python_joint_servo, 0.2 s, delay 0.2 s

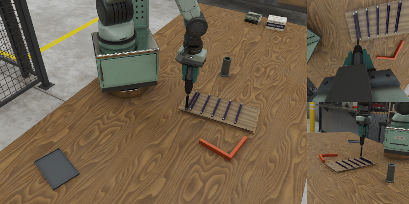R joints -14 30 35 134 -37 25 -63, 238 210 180, -2 2 -100, 62 78 0, 30. Camera 1068 -148 809, -74 19 -65, 24 97 1
arm.servo_j([-0.250, 0.522, 0.605, 2.341, -0.638, 0.439, -1.091])
arm.gripper.move(0.030)

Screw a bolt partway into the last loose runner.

arm.servo_j([-0.247, 0.520, 0.608, 2.340, -0.636, 0.441, -1.093])
arm.gripper.move(0.000)
